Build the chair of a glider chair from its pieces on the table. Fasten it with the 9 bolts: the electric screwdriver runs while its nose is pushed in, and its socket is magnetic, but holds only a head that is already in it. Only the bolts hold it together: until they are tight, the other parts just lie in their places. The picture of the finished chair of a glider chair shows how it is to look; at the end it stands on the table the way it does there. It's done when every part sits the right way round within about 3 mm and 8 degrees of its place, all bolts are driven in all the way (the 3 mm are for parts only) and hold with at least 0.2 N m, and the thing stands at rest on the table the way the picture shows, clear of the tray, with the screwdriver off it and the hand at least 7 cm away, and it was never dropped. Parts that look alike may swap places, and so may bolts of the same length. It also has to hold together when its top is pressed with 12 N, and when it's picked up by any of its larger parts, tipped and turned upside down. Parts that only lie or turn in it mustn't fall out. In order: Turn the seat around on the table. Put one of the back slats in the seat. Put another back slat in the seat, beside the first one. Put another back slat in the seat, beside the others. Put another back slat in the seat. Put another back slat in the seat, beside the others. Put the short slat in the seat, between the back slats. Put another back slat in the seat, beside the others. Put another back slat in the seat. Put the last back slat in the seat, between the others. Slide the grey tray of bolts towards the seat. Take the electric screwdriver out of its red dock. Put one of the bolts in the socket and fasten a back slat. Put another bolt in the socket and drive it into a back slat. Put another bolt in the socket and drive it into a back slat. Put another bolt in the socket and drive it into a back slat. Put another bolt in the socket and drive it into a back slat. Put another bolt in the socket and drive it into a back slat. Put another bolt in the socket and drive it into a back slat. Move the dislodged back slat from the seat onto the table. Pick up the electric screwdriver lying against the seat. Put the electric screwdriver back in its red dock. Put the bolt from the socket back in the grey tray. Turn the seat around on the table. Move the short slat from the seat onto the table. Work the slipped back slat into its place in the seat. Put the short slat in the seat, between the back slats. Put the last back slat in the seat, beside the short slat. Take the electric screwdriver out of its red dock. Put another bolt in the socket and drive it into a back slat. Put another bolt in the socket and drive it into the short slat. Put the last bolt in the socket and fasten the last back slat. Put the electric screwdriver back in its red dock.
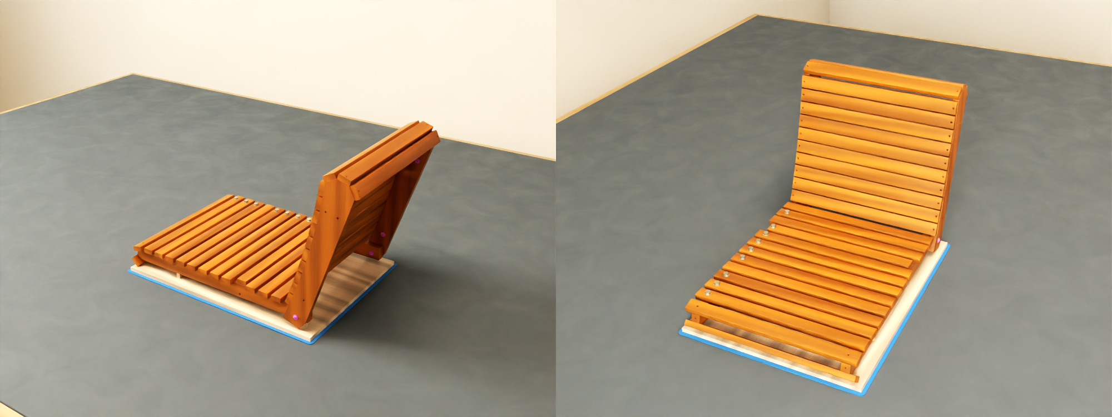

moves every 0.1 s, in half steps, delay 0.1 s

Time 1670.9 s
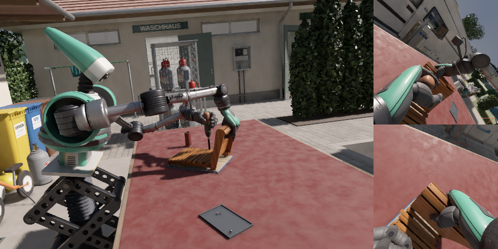C513 R542586542463590522588542476000t518539624i520553625m505546625r489546619l473584610e469532486 L523568554501508400400493498021t514473625i521438625m504438625r488437621l473434609e418589616

hold
hold
Lt501497500
L500500486t501493498i500502499m500501499
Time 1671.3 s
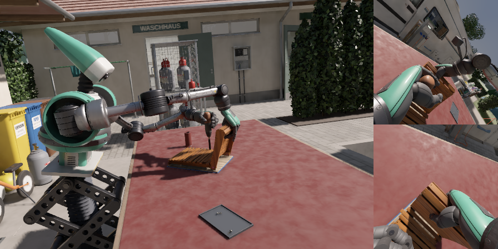C513 R543586542463590522588541476000t518539624i520553625m505546624r489546619l473584610e469532486 L524568554502508400400493498021t514473625i521438625m504438625r488437621l473434609e419588616

Lt501488497i500504499m500502499
Lt501484496i500506498m500503499
Lt502482495i500507498m500504499
Lt502481495i500507498m500504499
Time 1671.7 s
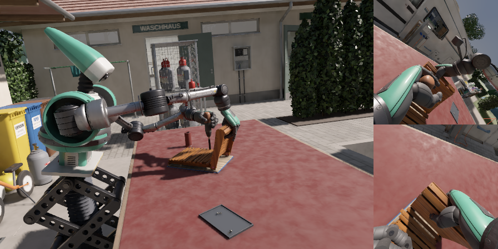C513 R542586542463590522588541476000t518539624i520553625m505546624r489546619l473584610e469532486 L524568554502508400400493498013t515468623i521441624m504439625r488437621l473433609e419589616

Lt501487496i500504499m500502499
Lt500493499i499500500
Lt499497500i500498501m500498501
Lt499500501i500496501m500497501
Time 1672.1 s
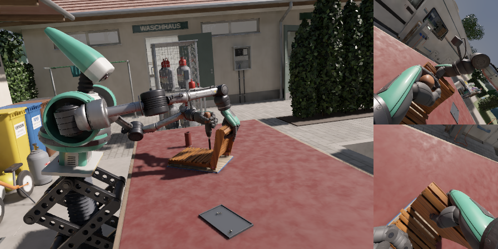C513 R542586542463590522588542476000t518539624i520553625m505546624r489546619l473584610e469532486 L524568554502508400400494498001t517460621i521446623m504443623r488437621l472432609e419589616

Lt499501501i500496501
Lt499501501i500496501m500498501
L503500485t500501501i500497501m500498501
L504500483
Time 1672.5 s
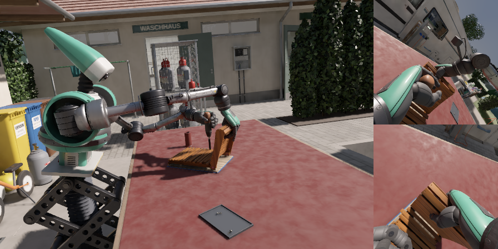C513 R542586542463590522588542476000t518539624i520553625m505546624r489546619l473584610e469532486 L524568554502508400400494498011t515466623i521442624m504440624r488437621l473432609e419589616

L505500482502506508500
L506500480
L506500480
L505502482501508506500t500498500i500498501m500499500
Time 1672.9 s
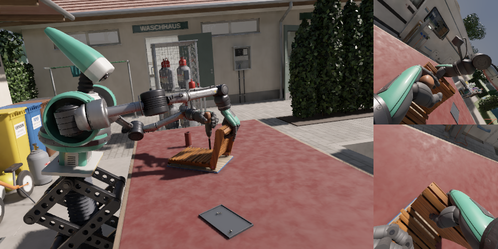C513 R543586541463590522587542475000t519539624i520553624m505545624r489546619l473584610e469532486 L525568554502509400400492497017t515471624i521440625m504439625r488437621l472432609e419588616

R498492499500500500500 L498498499500500500500
hold
hold
R500490507i499476488
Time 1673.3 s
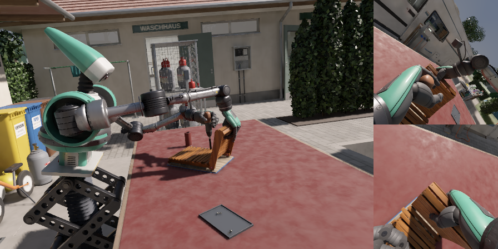C513 R542587541460588524585545475000t519540624i520553625m505546624r489546619l473584610e469533486 L525568554505508400400495495020t516473625i521438626m504438625r488437621l473432609e418589616

hold
hold
hold
hold
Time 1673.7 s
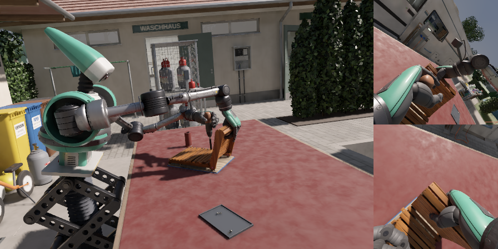C513 R543586541461589523586544475000t519540624i521554625m505546624r489546619l473584610e469533487 L525568554504508400400495496020t515473625i521438626m504438625r488437621l473432609e419589616

hold
Ri498475487
hold
hold
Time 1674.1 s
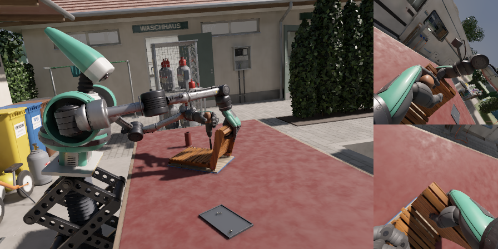C513 R543586541461589523586544475000t519540624i521554625m505546624r489546619l473584610e469533487 L525568554504508400400495496020t515473625i521438626m504438625r488437621l473432609e419589616

hold
hold
hold
hold
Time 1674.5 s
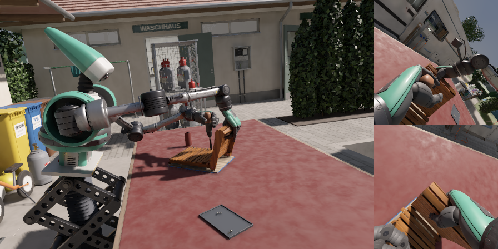C513 R543586541461589523586544475000t519540624i521554625m505546624r489546619l473584610e469533487 L525568554504508400400495496020t515473625i521438626m504438625r488437621l473432609e419589616

hold
hold
Rt503541475
hold
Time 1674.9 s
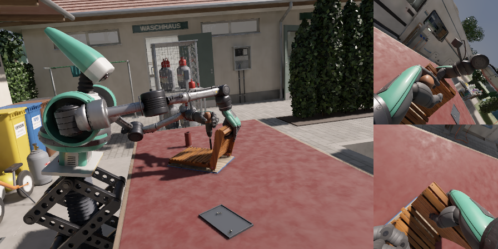C513 R543586541461589523586544475000t519540624i521554625m505546624r489546619l473584610e469533487 L525568554504508400400495496020t515473625i521438626m504438625r488437621l473432609e419589616

hold
hold
hold
hold
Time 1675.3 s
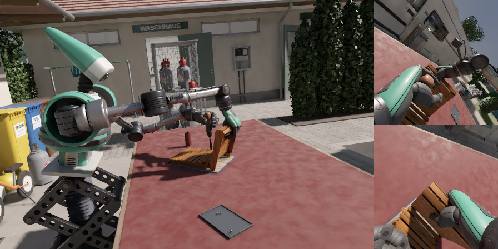C513 R543586541461589523586544475000t519540624i521554625m505546624r489546619l473584610e469533487 L525568554504508400400495496020t515473625i521438626m504438625r488437621l473432609e419589616

hold
hold
hold
hold
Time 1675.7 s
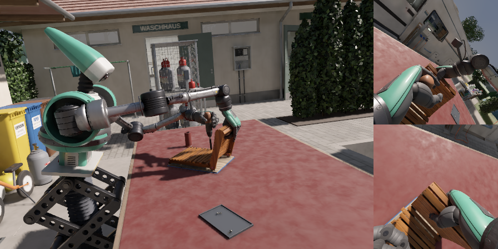C513 R543586541461589523586544475000t519540624i521554625m505546624r489546619l473584610e469533487 L525568554504508400400495496020t515473625i521438626m504438625r488437621l473432609e419589616

hold
hold
hold
hold
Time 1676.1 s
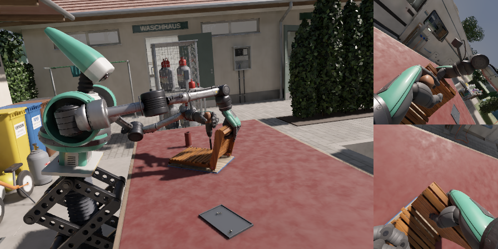C513 R543586541461589523586544475000t519540624i521554625m505546624r489546619l473584610e469533487 L525568554504508400400495496020t515473625i521438626m504438625r488437621l473432609e419589616

hold
Ri498474486
hold
hold
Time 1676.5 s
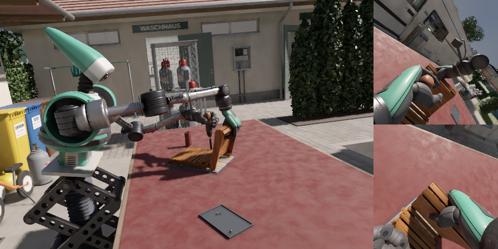C513 R543586541461589523586544475000t519540624i521554625m505546624r489546619l473584610e469533487 L525568554504508400400495496020t515473625i521438626m504438625r488437621l473432609e419589616

hold
hold
hold
hold
